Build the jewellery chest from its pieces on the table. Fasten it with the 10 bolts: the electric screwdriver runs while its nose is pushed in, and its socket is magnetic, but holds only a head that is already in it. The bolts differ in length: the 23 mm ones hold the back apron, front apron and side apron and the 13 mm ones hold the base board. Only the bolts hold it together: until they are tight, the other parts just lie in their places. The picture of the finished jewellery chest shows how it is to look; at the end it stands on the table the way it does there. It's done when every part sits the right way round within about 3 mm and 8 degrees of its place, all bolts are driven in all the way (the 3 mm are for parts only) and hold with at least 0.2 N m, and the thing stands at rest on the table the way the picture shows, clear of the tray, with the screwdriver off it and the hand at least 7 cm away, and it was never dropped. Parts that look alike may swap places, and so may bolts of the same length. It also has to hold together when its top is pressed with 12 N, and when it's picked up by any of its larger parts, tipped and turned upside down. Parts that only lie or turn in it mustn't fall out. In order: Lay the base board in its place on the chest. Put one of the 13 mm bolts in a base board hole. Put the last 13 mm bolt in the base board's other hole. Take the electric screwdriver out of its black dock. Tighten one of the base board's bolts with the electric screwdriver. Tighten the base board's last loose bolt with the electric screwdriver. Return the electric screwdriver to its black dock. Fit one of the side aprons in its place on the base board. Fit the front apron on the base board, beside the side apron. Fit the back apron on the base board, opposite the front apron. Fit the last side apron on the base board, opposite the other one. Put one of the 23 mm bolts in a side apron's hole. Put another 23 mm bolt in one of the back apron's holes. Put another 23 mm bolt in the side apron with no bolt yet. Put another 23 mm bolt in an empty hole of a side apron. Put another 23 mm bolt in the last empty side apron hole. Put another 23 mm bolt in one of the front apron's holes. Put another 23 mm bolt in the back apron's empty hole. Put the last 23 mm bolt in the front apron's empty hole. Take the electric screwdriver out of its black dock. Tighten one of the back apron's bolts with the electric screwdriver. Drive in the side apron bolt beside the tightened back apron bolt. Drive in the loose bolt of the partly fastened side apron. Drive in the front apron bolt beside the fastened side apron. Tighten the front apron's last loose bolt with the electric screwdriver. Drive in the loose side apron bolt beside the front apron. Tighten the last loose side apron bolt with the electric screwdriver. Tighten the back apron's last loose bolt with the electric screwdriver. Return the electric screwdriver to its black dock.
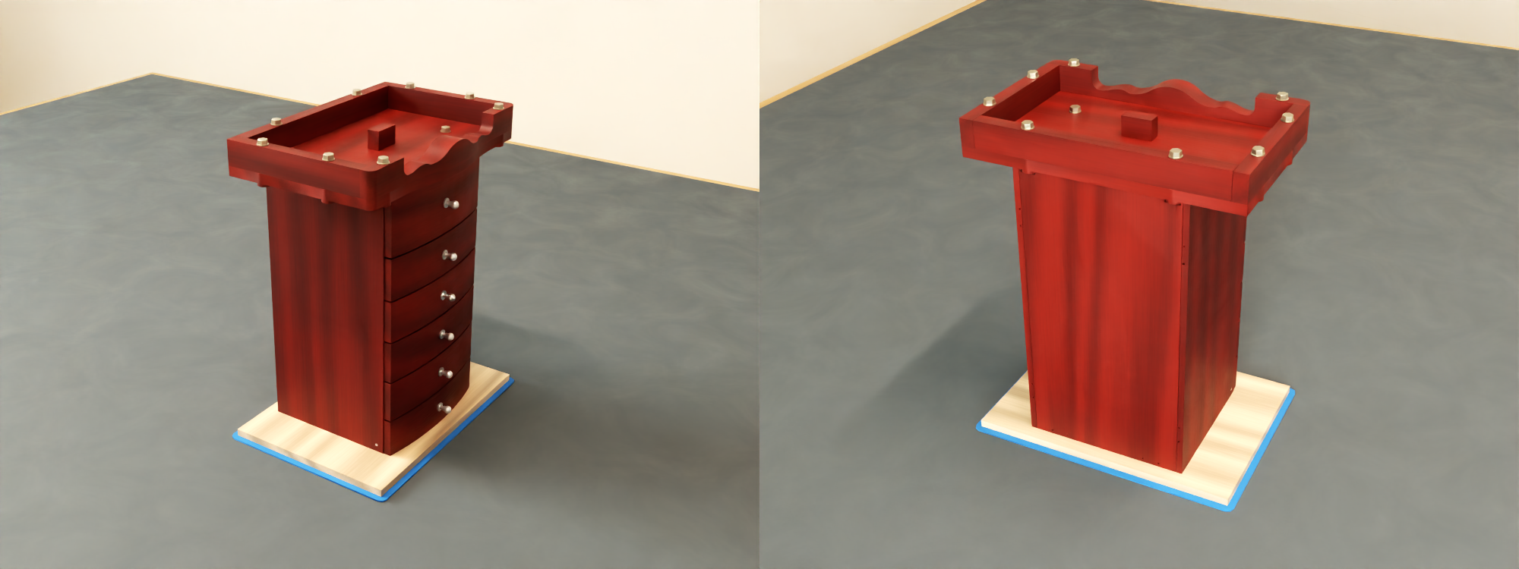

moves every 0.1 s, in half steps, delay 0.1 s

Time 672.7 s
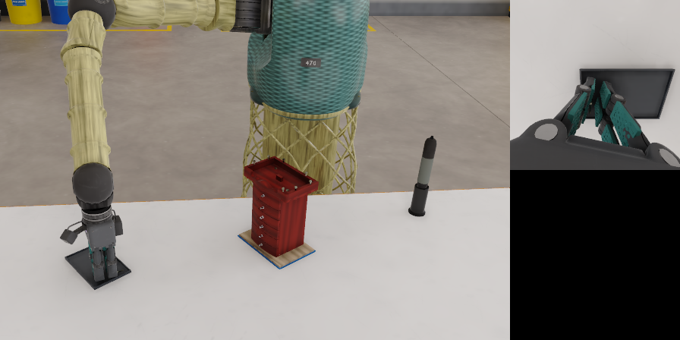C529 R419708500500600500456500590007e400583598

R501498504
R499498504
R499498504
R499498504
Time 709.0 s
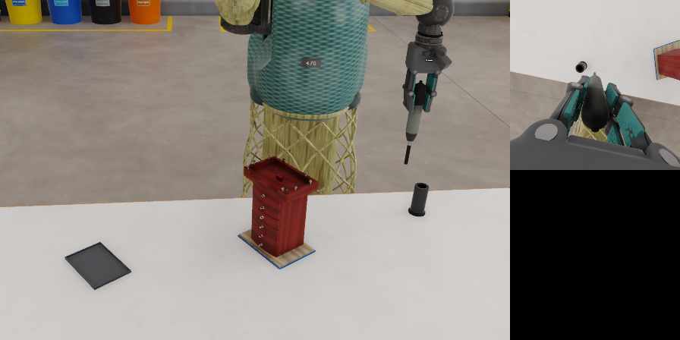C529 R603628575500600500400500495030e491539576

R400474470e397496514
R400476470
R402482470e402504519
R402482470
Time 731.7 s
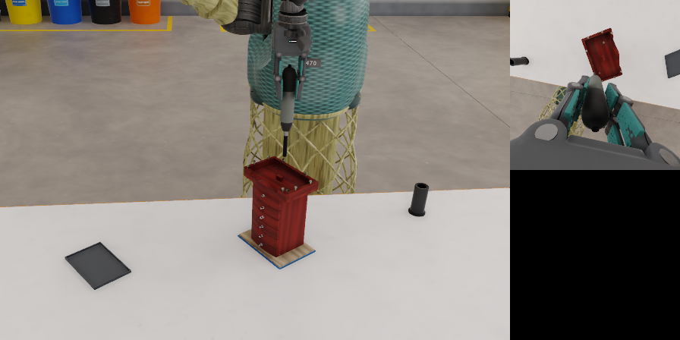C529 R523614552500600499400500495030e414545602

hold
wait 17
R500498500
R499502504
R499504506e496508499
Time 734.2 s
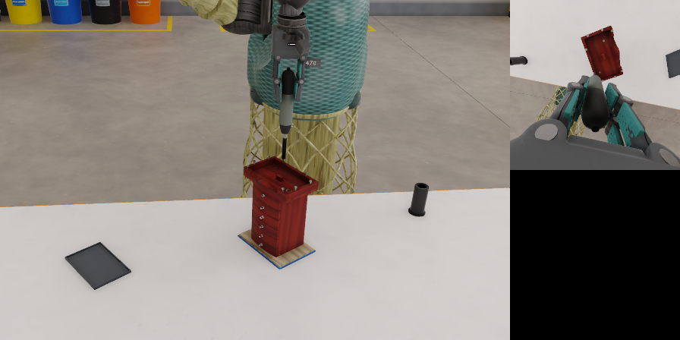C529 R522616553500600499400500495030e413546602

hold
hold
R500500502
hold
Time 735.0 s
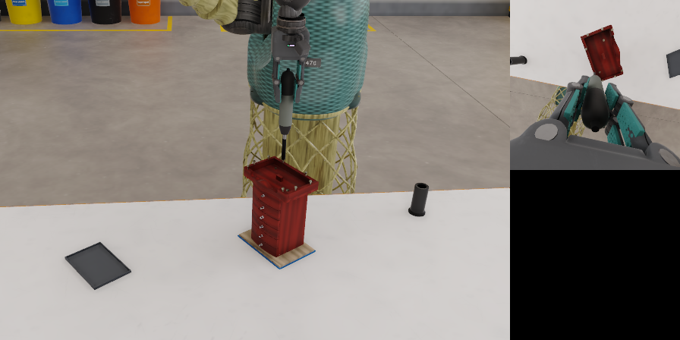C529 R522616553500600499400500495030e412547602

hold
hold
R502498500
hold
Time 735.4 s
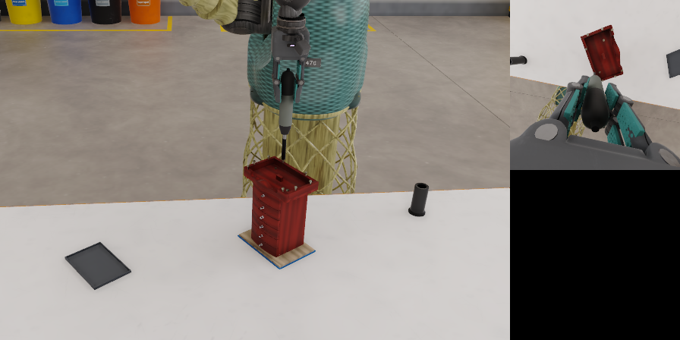C529 R522616553500600499400500495030e412547602

hold
hold
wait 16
R500500500
R500504500
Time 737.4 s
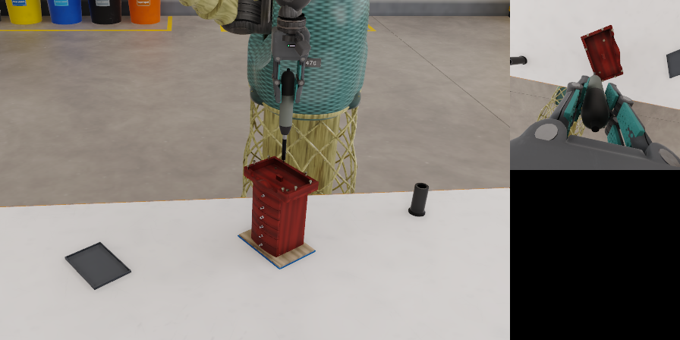C529 R522617553500600499400500495030e413547602

R502504502
R502506502
R500508500
R500508500
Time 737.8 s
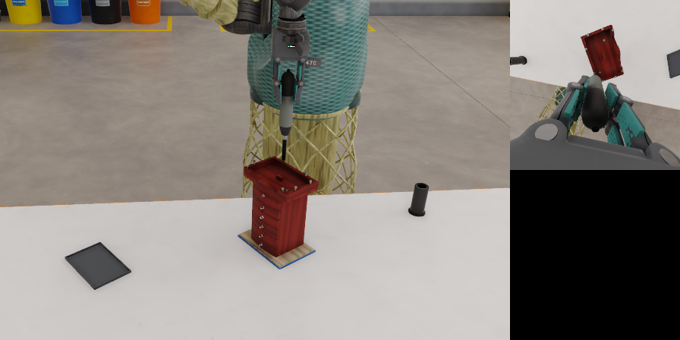C529 R522617553500600499400500495030e413547602

R500510500
hold
hold
hold
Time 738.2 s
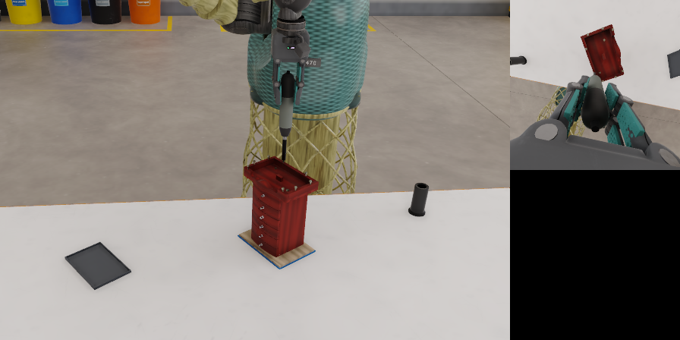C529 R522618553500600499400500495030e413547602

hold
R500508500
hold
hold
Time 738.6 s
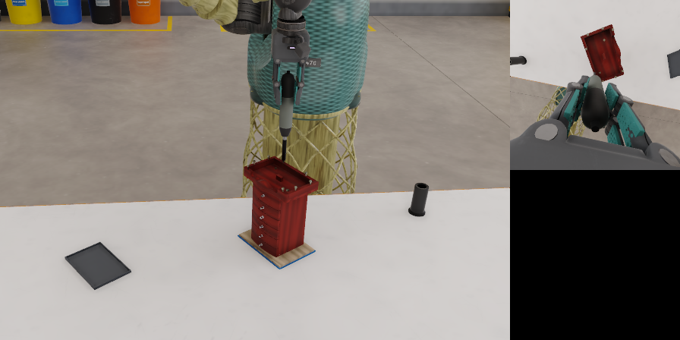C529 R522618553500600499400500495030e413547602

hold
R500508500
hold
R502508500
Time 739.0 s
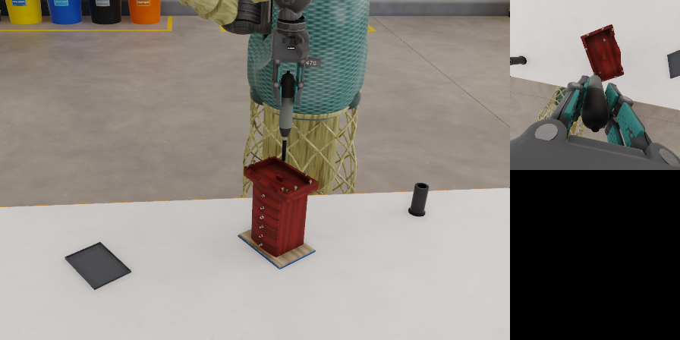C529 R522618553500600499400500495030e413547602

hold
R500508500
hold
hold
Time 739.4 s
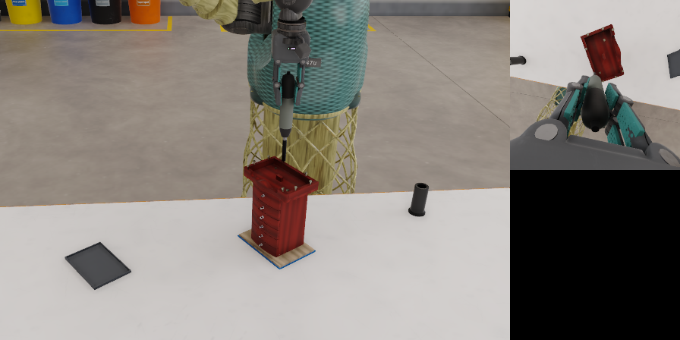C529 R522618553500600499400500495030e413547602

R500508498
hold
hold
R500508500
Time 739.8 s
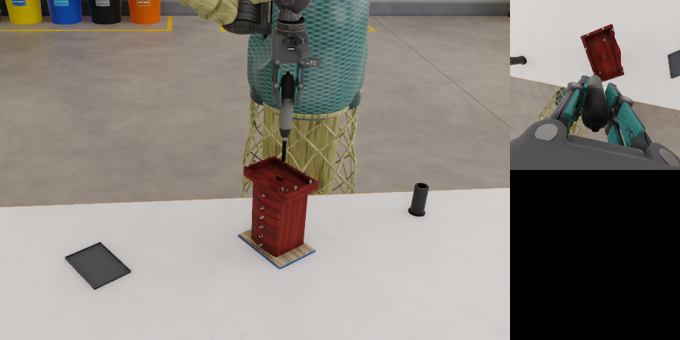C529 R522618553500600499400500495030e413547602

hold
R500508500
hold
R502508500
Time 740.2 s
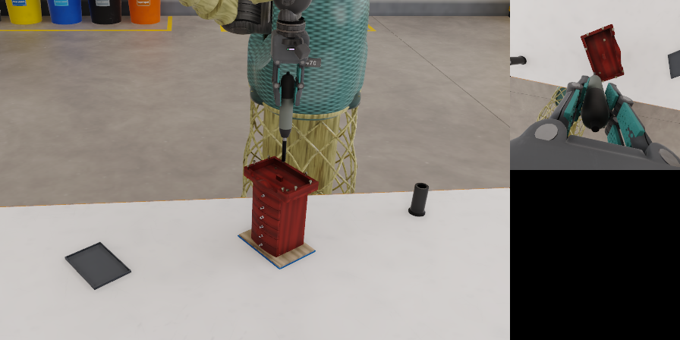C529 R522619553500600499400500495030e413547602

hold
R500508500
hold
R500508500
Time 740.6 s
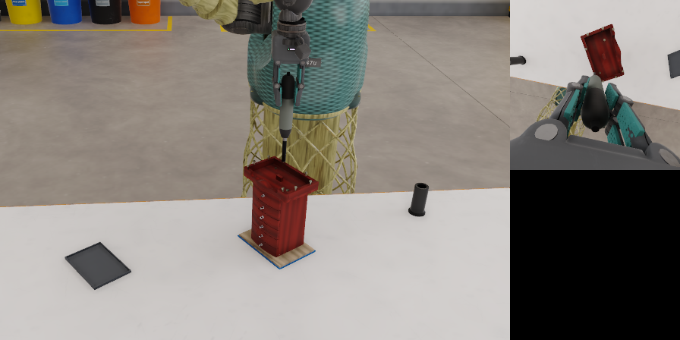C529 R522619553500600499400500495030e413547601

hold
hold
R500508500
R500508500
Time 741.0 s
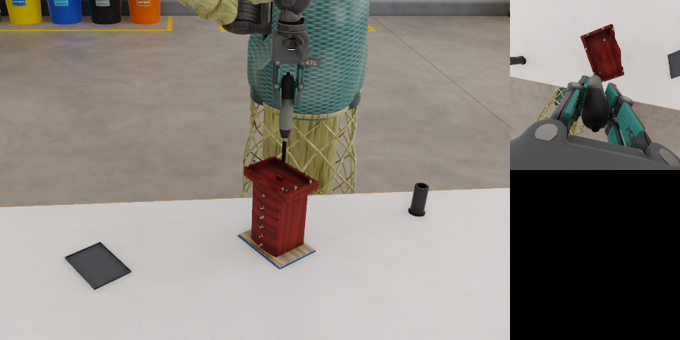C529 R522619553500600499400500495030e413547601

hold
hold
R502508500
hold
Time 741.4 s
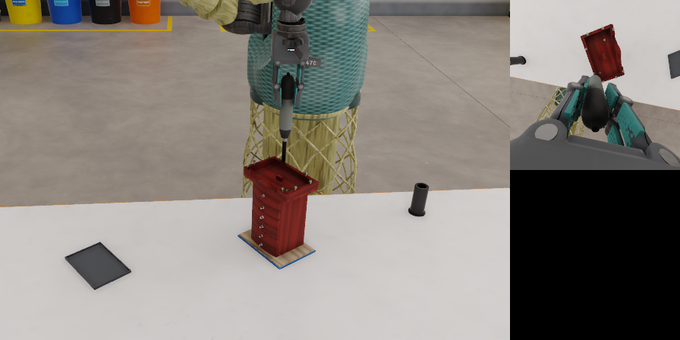C529 R522619553500600499400500495030e413547601

hold
R500508500
hold
hold
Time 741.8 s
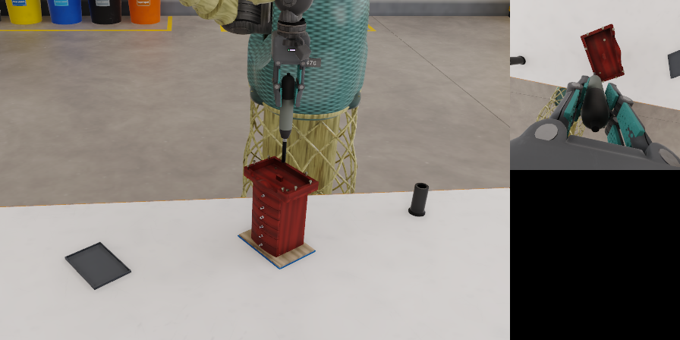C529 R522619553500600499400500495030e413547601

R500508498
hold
R500508500
hold
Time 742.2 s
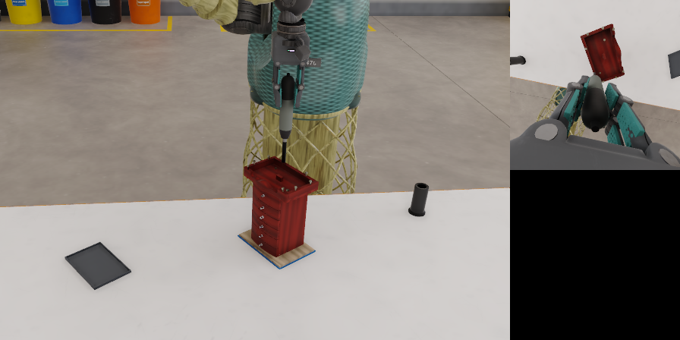C529 R522619553500600499400500495030e413547601

hold
hold
hold
hold
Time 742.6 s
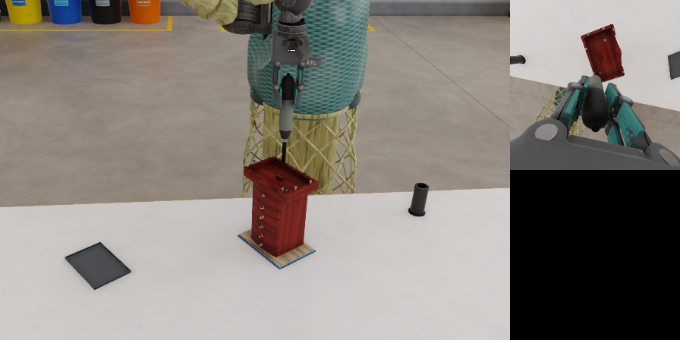C529 R522619553500600499400500494030e413547601

hold
hold
hold
hold
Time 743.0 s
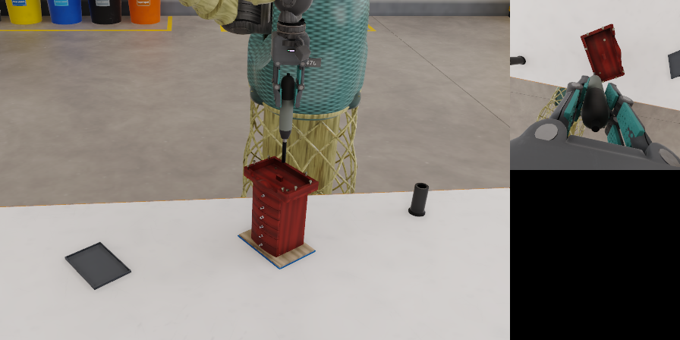C529 R522619553500600499400500495030e413547601

R500504500
R500500500
R500496500e499506496
R500496500
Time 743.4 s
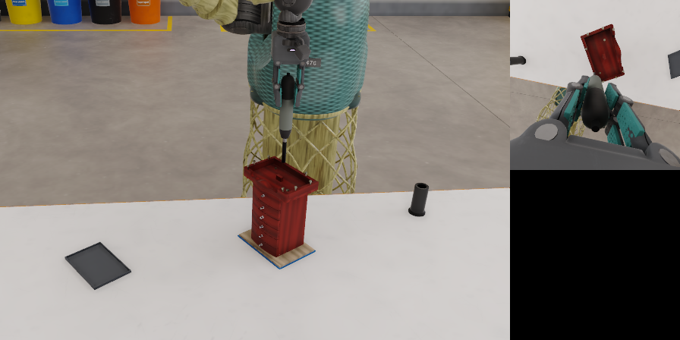C529 R522619553500600499400500495030e413547602

R500494500
R500490500
R500478500500500502500
R496468503
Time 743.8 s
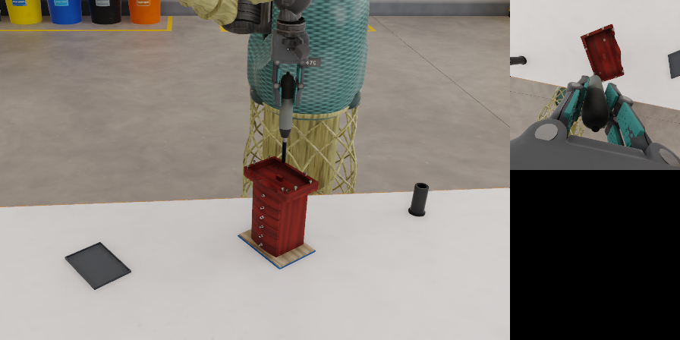C529 R522618553500600499400500495030e412548601

R481472507
R465482510
R461490511e468512526
R471496509
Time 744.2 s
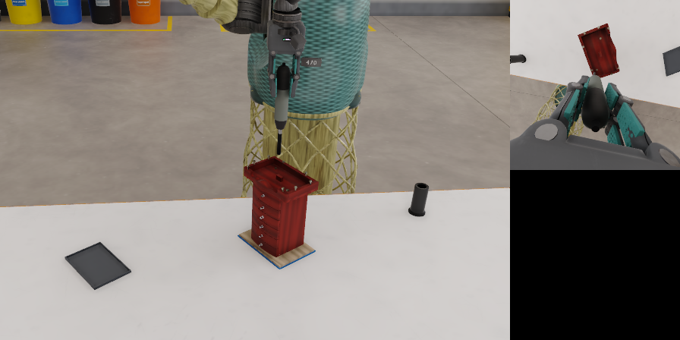C529 R518613554500600499400500495030e410545605

R485506505
R494508501
R498506502
hold
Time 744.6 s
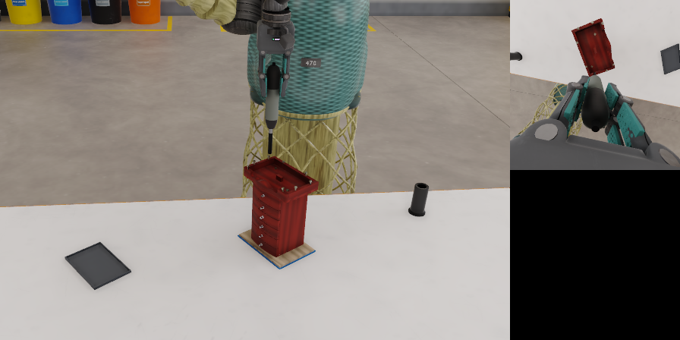C529 R514614555500600499400500495030e406548608

hold
hold
hold
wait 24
R501500504
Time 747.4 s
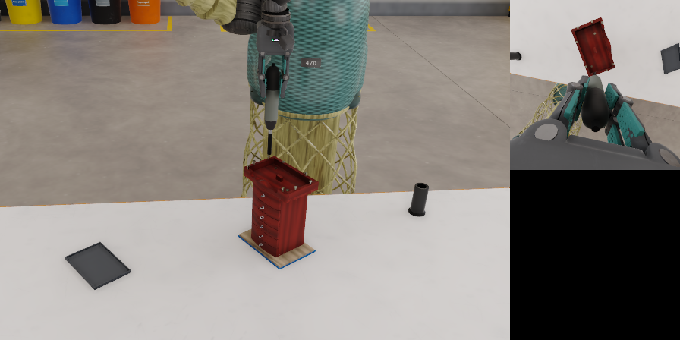C529 R514614556500600499400500495030e406548608

R501504506
R499504506
R499502506
R501502506
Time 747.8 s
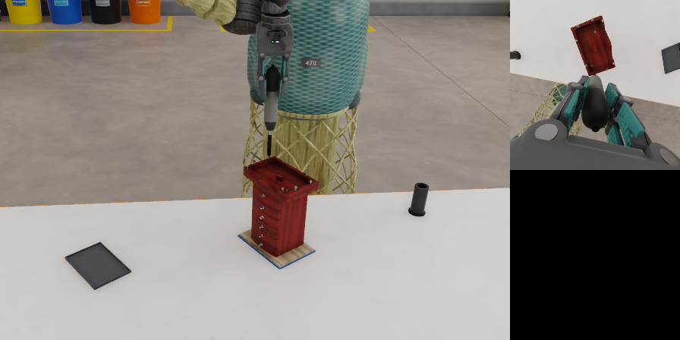C529 R513616557500600499400500495030e405548608

hold
hold
R502498500
R500500500
hold
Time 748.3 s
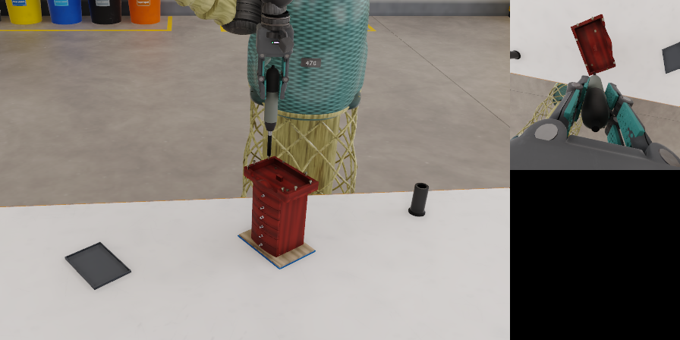C529 R513616557500600499400500495030e405548608

hold
hold
hold
hold
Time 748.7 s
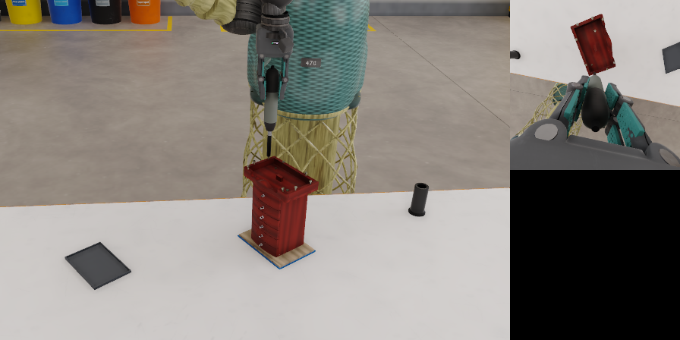C529 R513616557500600500400500495030e405548608

hold
hold
hold
hold
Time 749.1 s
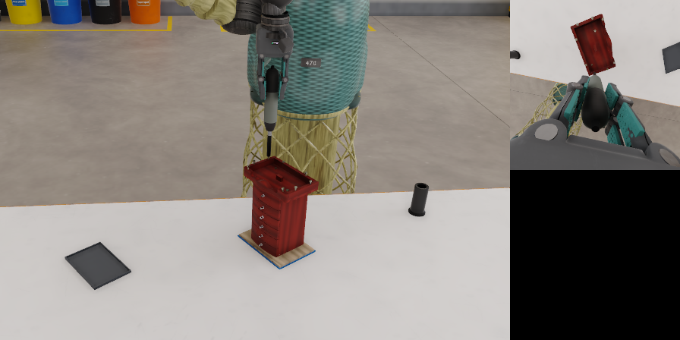C529 R513616557500600500400500495030e405548608

hold
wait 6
R502494500
hold
hold
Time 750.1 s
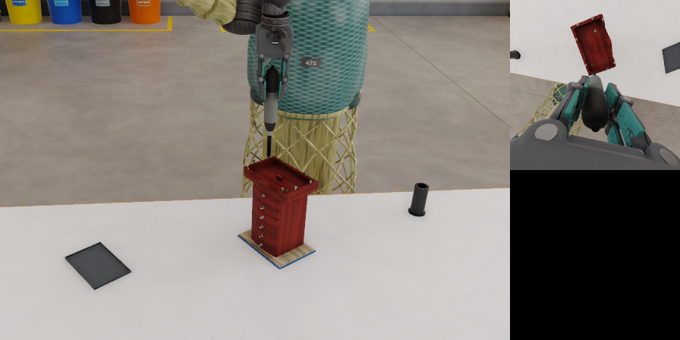C529 R513616557500600499400500495030e405548608

hold
hold
hold
R502500502
hold
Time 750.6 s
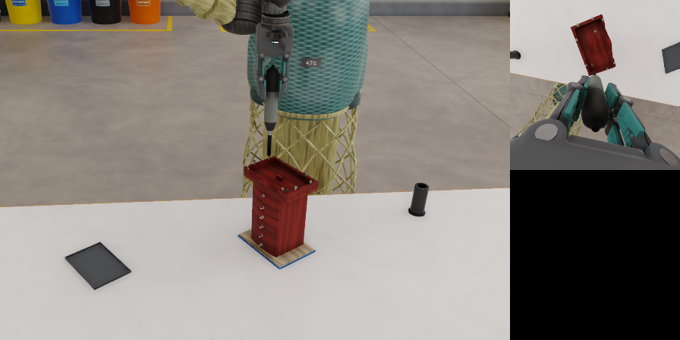C529 R513616557500600499400500495030e405548608

R500500500
hold
hold
hold
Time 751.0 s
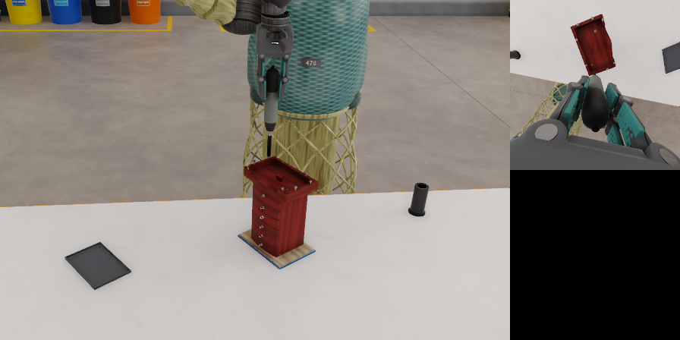C529 R513616557500600500400500495030e405548608

hold
hold
hold
hold
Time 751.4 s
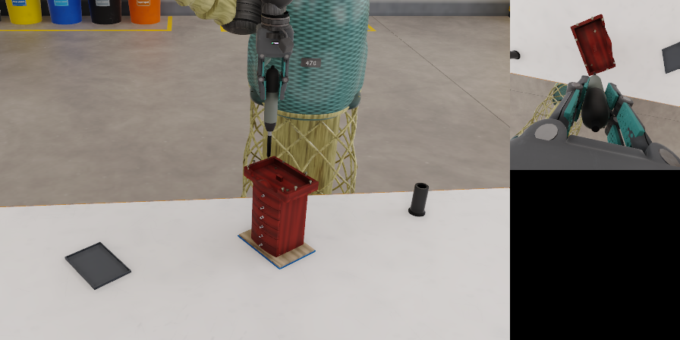C529 R513616557499600499400499495030e405548608

hold
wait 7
R502496502
R502494502
hold
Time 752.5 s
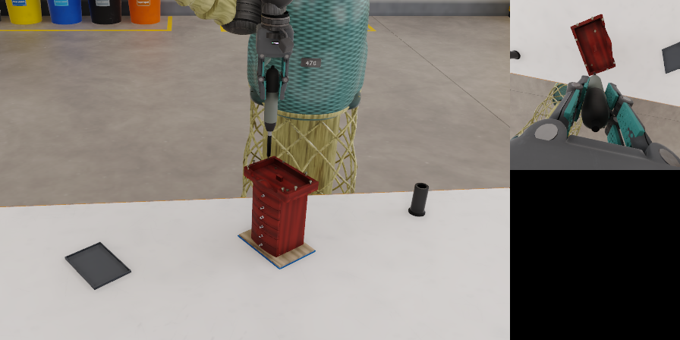C529 R513616557500600499400499495030e405548608

R500496500
R500498500
hold
R502500500
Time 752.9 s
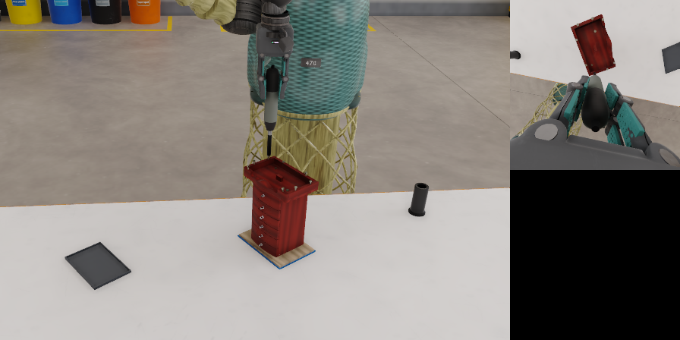C529 R513616557500600499400500495030e405548608

hold
hold
R500498502
hold
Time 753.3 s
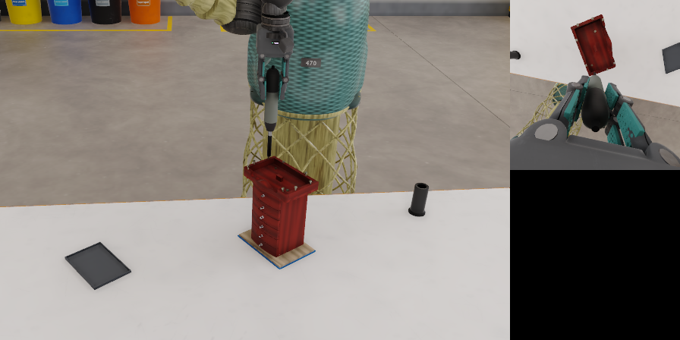C529 R513616557500600499400500495030e405548608

hold
hold
hold
hold
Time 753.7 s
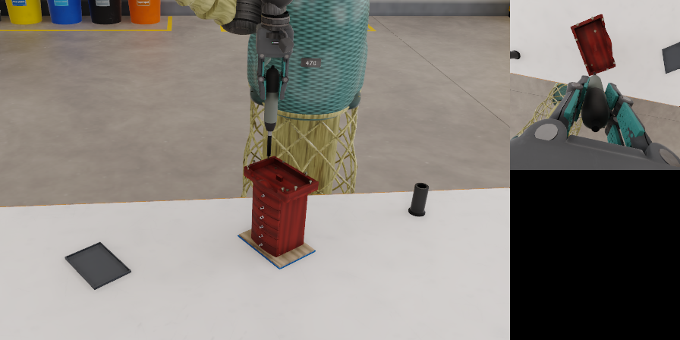C529 R513616557499600499400499495030e405548608

hold
hold
hold
hold
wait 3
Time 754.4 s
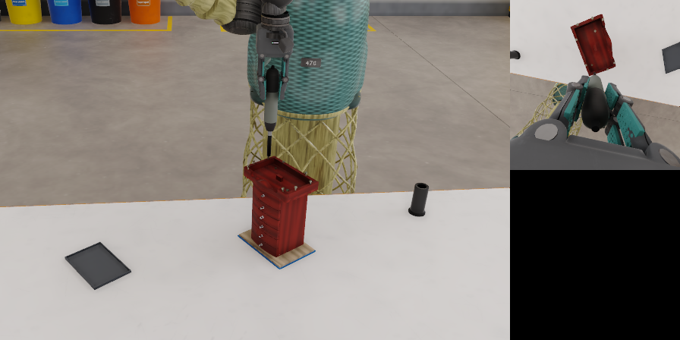C529 R513616557500600499400499495030e405548608

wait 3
R500500500
hold
R502500500
hold
hold
